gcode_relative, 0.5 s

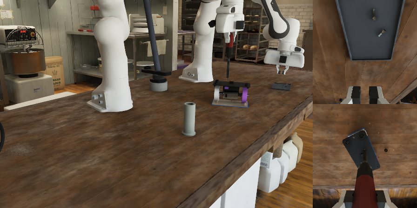R 399 21 291, 0 1 -100, 0 100 1, 27. L 510 445 97, 0 -24 -97, 99 16 -4, 11. Camera 974 -1153 396, -62 72 -30, 76 65 0

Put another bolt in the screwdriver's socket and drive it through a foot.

T1 G91 G1 X0.0 Y0.0 Z0.0 A0.0 B0.0 C0.0 S0.0
T2 G91 G1 X14.5 Y33.9 Z-38.6 A11.5 B-1.0 C-29.0 S10.8
